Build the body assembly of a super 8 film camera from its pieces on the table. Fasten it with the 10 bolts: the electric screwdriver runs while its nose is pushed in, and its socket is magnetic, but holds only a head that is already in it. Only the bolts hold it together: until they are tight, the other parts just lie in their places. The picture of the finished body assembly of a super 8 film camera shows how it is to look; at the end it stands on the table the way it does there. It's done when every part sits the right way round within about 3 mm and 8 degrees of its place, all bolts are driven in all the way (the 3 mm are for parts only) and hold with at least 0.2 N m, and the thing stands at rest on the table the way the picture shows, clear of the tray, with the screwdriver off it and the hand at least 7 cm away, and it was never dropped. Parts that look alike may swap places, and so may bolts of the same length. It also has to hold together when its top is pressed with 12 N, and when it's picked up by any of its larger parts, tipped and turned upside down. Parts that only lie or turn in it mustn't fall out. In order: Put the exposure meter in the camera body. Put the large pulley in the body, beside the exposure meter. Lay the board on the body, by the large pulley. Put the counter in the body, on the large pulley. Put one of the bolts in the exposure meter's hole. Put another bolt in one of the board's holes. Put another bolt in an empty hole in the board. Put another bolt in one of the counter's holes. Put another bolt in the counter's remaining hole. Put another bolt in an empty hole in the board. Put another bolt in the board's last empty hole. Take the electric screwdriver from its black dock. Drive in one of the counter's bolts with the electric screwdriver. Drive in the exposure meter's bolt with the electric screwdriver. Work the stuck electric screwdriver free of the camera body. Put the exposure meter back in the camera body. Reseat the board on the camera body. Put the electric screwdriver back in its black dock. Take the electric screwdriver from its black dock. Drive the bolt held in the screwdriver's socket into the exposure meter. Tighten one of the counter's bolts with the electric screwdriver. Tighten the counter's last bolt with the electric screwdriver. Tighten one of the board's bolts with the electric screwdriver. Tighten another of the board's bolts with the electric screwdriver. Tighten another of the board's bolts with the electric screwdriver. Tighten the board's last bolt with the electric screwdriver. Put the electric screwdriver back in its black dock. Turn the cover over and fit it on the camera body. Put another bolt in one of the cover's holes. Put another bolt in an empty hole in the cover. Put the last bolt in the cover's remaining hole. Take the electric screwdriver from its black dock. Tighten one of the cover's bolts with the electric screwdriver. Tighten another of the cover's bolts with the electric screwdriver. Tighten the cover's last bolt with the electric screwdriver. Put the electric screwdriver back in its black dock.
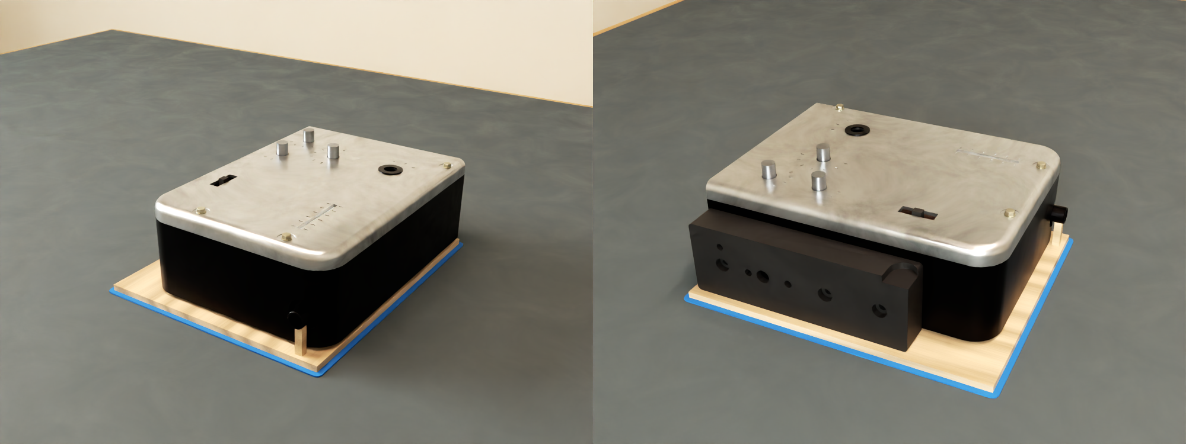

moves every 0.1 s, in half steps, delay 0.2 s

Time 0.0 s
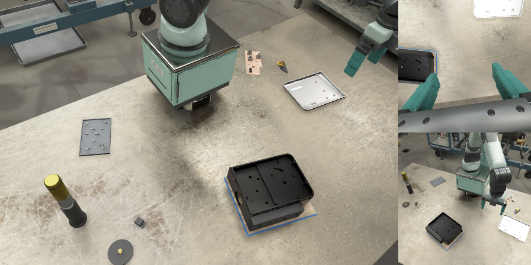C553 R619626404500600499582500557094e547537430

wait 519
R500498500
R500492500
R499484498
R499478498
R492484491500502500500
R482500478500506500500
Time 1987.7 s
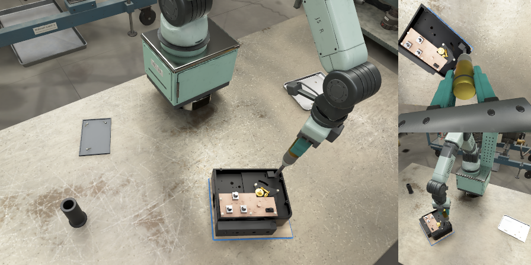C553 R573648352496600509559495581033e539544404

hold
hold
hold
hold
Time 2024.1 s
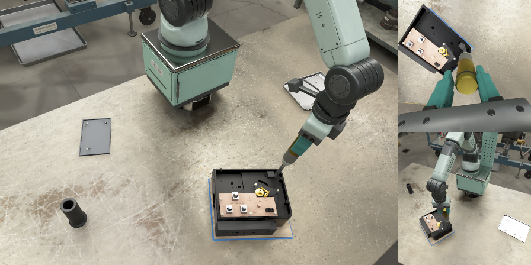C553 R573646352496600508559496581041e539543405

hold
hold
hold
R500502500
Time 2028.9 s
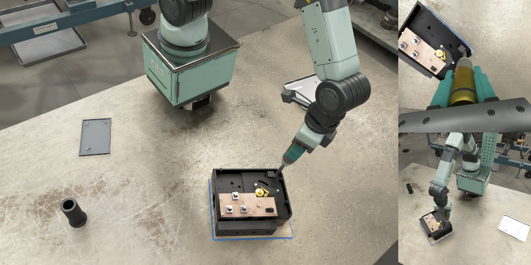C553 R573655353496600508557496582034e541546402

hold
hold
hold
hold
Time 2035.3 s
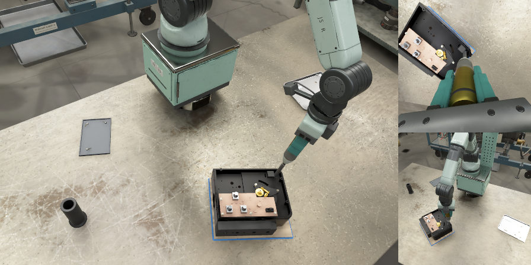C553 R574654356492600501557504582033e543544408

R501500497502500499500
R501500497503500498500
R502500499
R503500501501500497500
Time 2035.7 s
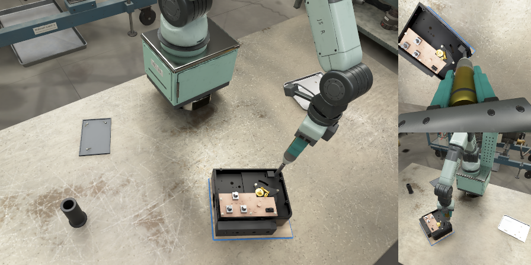C553 R574654355493600503557502582033e543545407

hold
hold
hold
hold
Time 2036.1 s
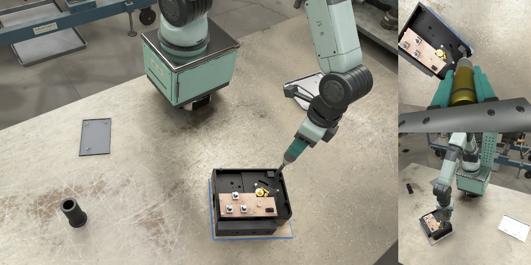C553 R574654355493600503557501582033e543545406

hold
R502500503
hold
hold
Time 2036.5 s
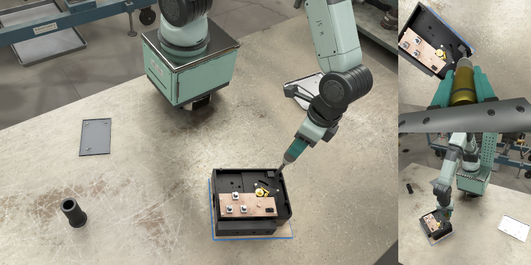C553 R574654355494600503557501582033e543545406

hold
hold
hold
hold
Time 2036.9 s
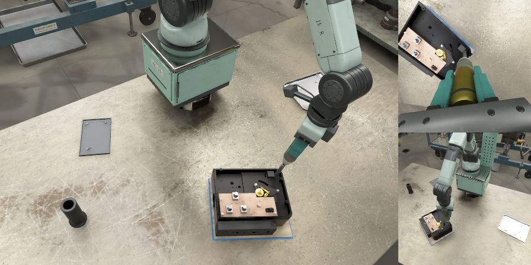C553 R574654355494600503557501582033e542545406

hold
hold
hold
hold
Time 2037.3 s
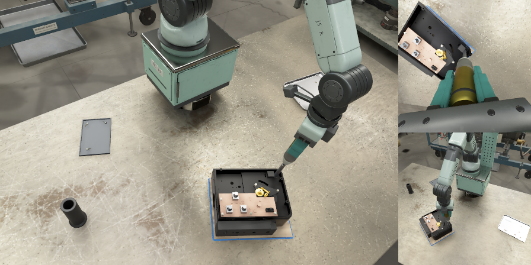C553 R574654355494600503557501582033e542545406

hold
hold
R502504503
R502502503
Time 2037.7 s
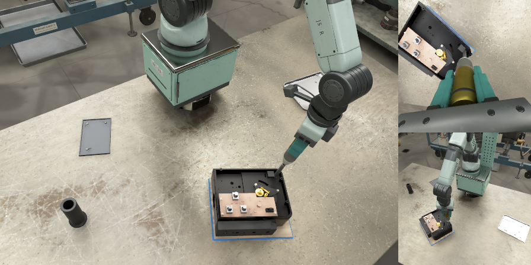C553 R574654355494600503557501582033e542545406

hold
hold
hold
hold
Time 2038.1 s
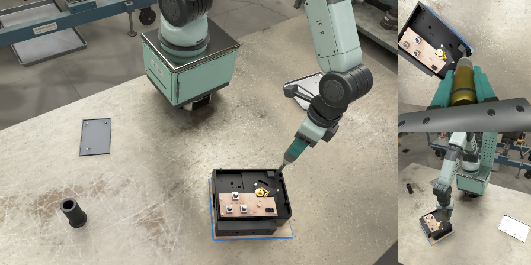C553 R574654355494600503557501582033e542545406

hold
hold
R502502503
R500504504
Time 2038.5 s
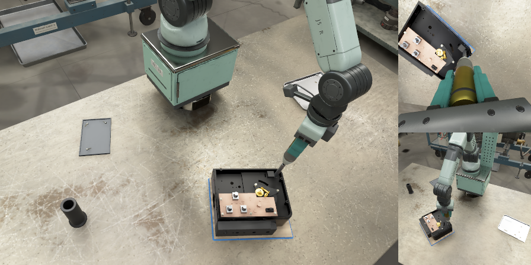C553 R574654355494600503557501582033e542544406

R500502504
hold
hold
R502502503
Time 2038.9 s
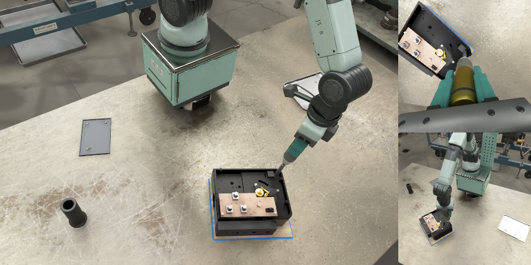C553 R574654355494600503557501582033e542544406

hold
hold
hold
hold
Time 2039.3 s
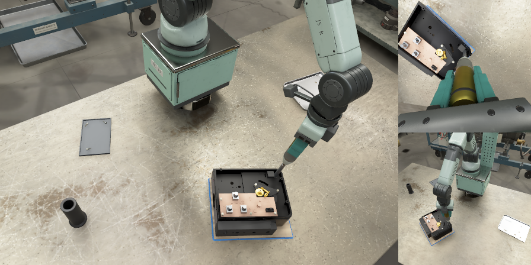C553 R574654355494600503557501582033e542545406

hold
R502504503
R502502503
hold
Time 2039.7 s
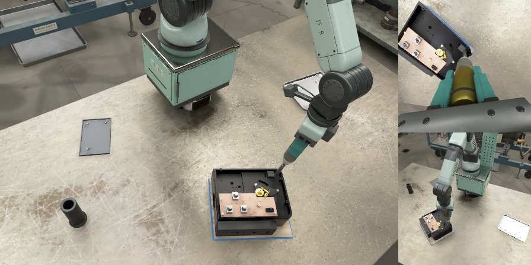C553 R574654355494600503557501582033e542545406

hold
hold
hold
R502502503
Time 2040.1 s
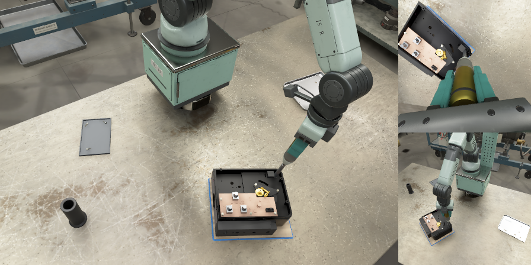C553 R574654355494600503557501582033e542545406

R500504504
R502502503
hold
hold
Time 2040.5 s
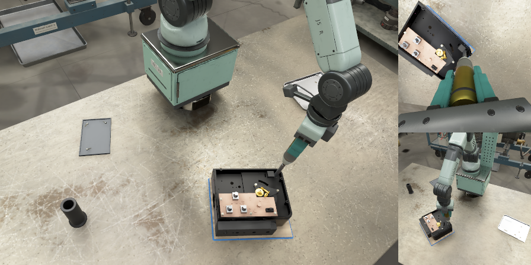C553 R574654355494600503557501582033e542544406

hold
hold
hold
R500506504
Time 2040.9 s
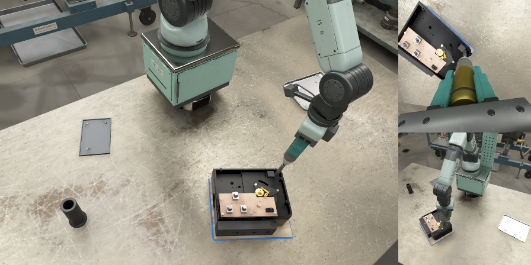C553 R574654355494600503557501582033e542545406

R500504504
hold
hold
hold
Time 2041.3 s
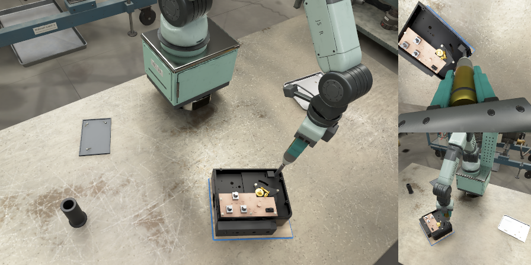C553 R574654355494600503557501582033e542544406

hold
hold
hold
hold
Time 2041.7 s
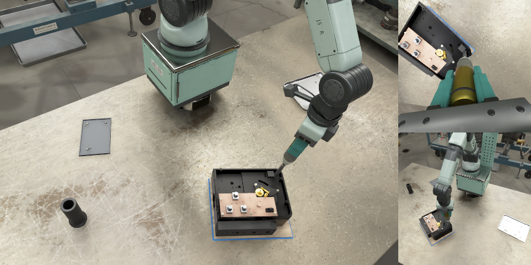C553 R574654355494600503557501582033e542545406

hold
hold
hold
hold
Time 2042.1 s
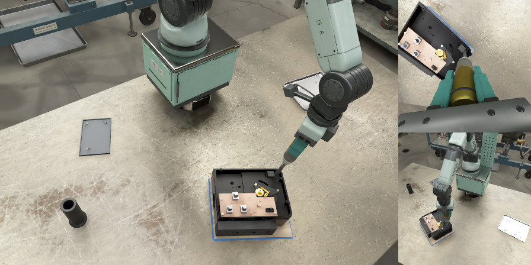C553 R574654355494600503557501582032e542544406

hold
hold
hold
hold
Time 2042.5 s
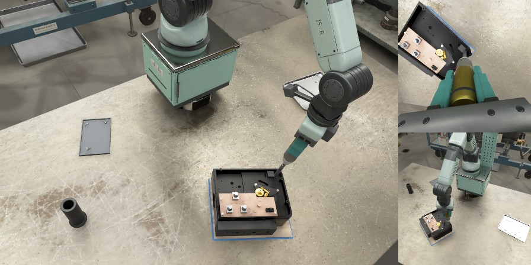C553 R574654355494600503557501582033e542544406

R502502503
hold
hold
hold
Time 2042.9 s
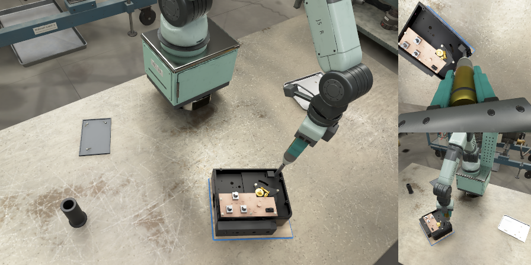C553 R574654355494600503557501582033e542544406

hold
hold
hold
hold
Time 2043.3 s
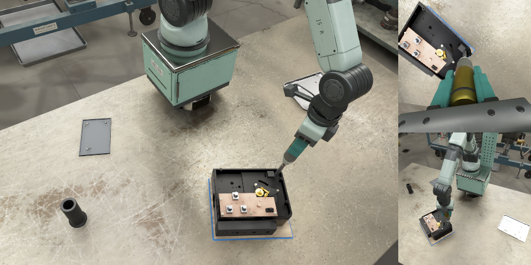C553 R574654355494600503557501582033e542544406

hold
hold
hold
hold
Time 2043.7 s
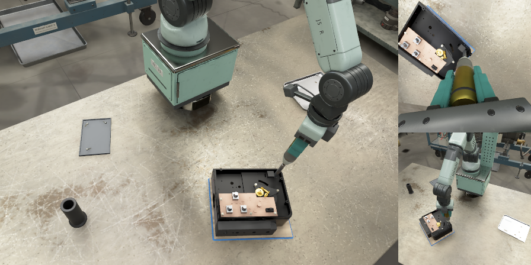C553 R574654355494600503557501582033e542544406

hold
hold
hold
hold
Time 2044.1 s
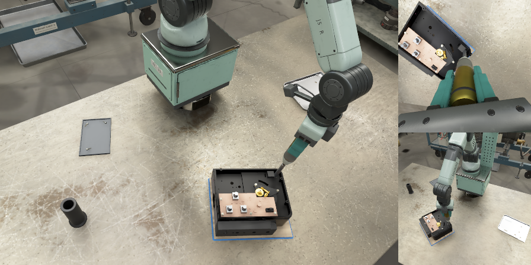C553 R574654355494600503557501582033e542544406

hold
hold
hold
hold
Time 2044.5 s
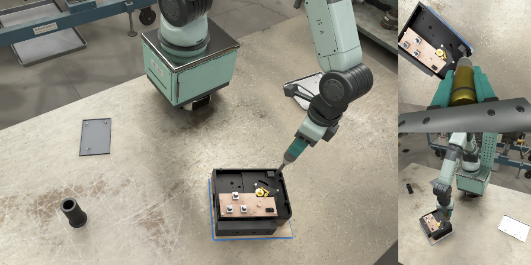C553 R574654355494600503557501582033e542544406

hold
hold
hold
R502504503
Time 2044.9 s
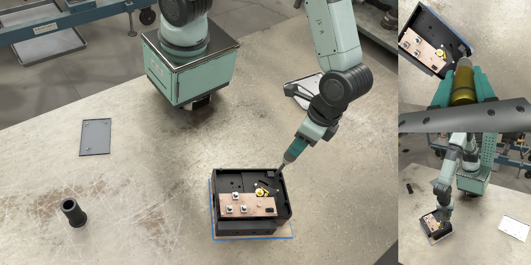C553 R574654355494600503557501582033e542544406

R502504503500500500500
R502504503
hold
hold
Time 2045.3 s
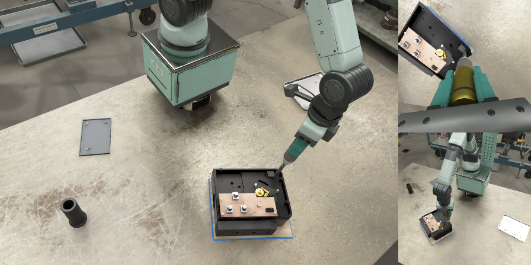C553 R574654355493600503557501582033e542545406

hold
hold
R500506504
R502504503
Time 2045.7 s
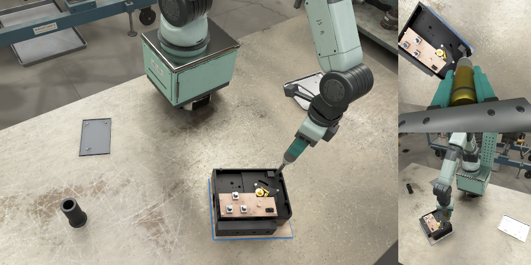C553 R574654355494600503557501582033e542545406

hold
hold
hold
hold
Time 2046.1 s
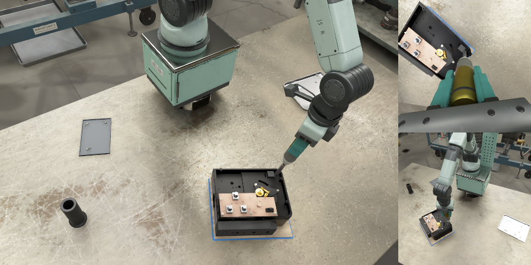C553 R574654355493600503557501582033e542545406

hold
hold
hold
hold
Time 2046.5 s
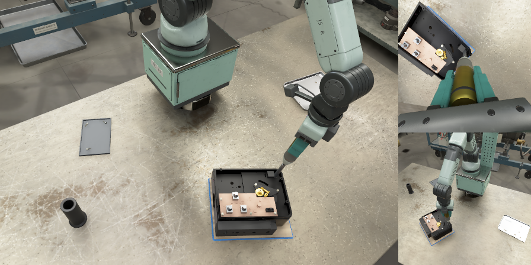C553 R574654355493600503557501582033e542545406

hold
R501508502502500499500
R502508499503500501500
R501512502503500501500
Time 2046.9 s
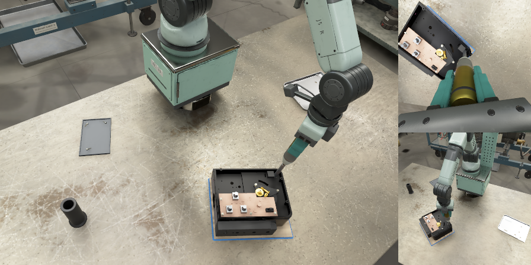C553 R574654355493600503557501582033e542544406

R501512502503500501500
R501510502
hold
hold
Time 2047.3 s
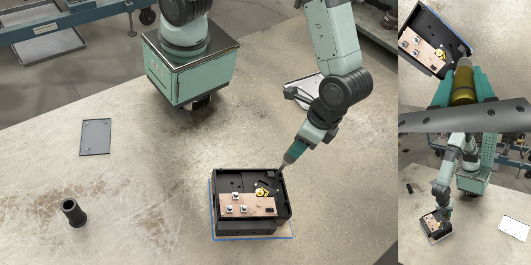C553 R574655354494600505556499583033e542546404

hold
R503510505
R502508503
hold
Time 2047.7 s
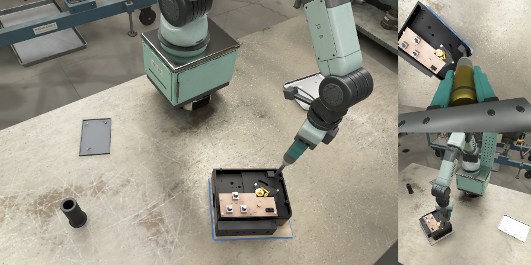C553 R574655354494600506557499582033e542546404

hold
hold
hold
hold
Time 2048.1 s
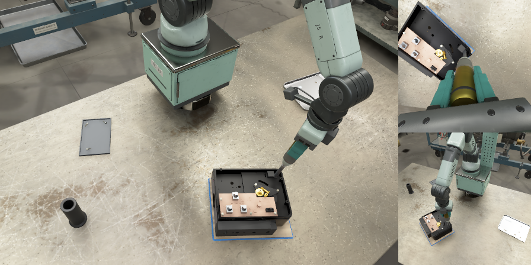C553 R574654354494600506557499582033e542546404

hold
hold
hold
hold
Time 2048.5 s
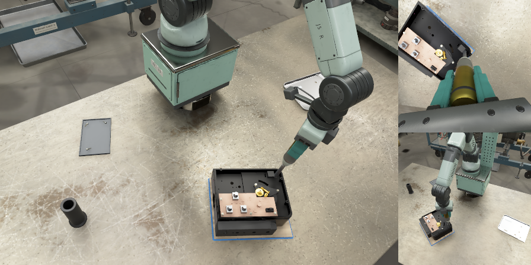C553 R574654354494600506557499582033e542546404

hold
hold
hold
hold
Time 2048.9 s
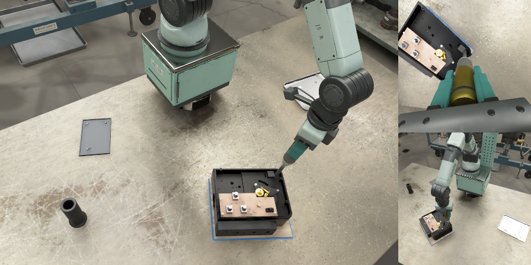C553 R574654354494600506557499582033e542546404

hold
hold
hold
hold
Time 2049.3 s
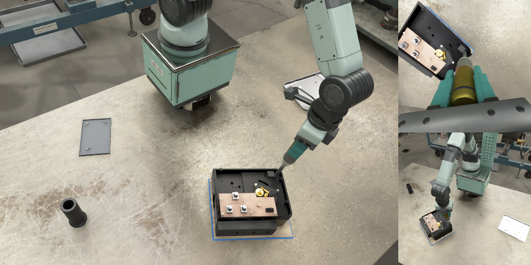C553 R574654354494600506557499582033e542546404

hold
hold
hold
hold
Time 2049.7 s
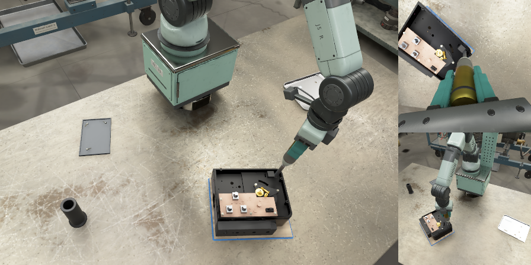C553 R574654354494600506557498582033e542546404

hold
hold
hold
hold
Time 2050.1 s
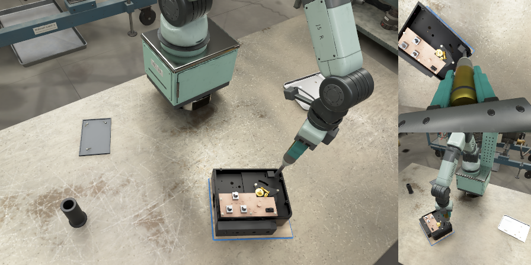C553 R574654354494600506557499582033e542546404

hold
hold
R500504504500500500500
R498500501502498499500
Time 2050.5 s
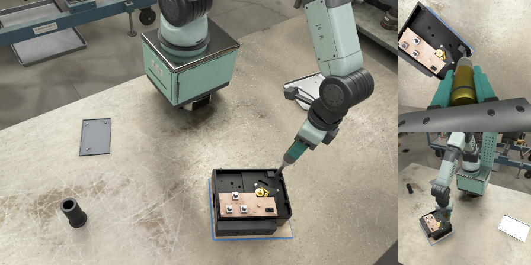C553 R574654354494600506557499582033e542546404

R498498501502498499500
R498496501502500499500
hold
R501498502502500499500
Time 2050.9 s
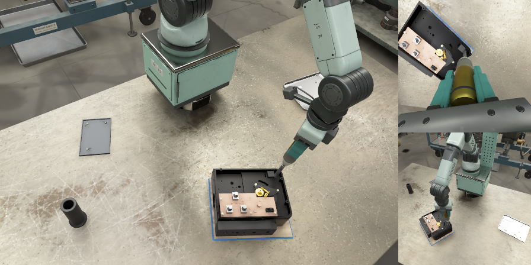C553 R573653354495600507556497583033e541545404

hold
hold
hold
hold
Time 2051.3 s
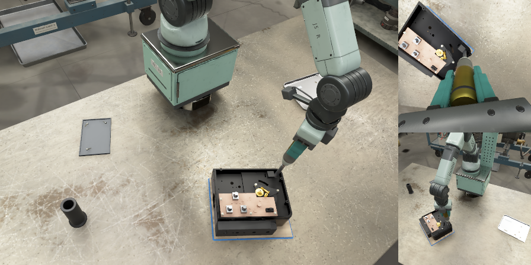C553 R573653353496600507556497582033e541545404

hold
hold
hold
hold
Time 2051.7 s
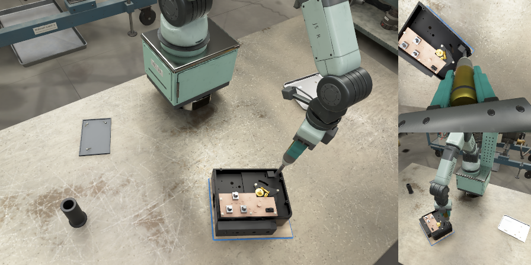C553 R573653353496600507556497583033e541545404

hold
hold
R502502503
R502500503
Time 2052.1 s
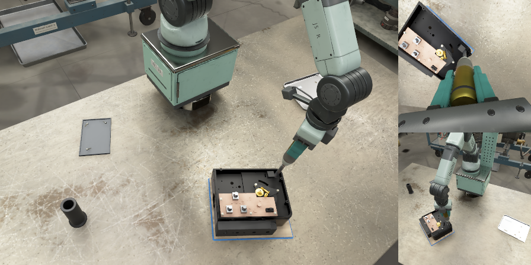C553 R573653354496600507556497583033e541545404

hold
R503500501
hold
hold
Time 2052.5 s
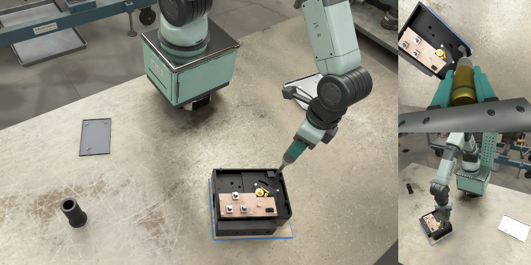C553 R573653354496600507556497583033e541545404

hold
hold
hold
hold
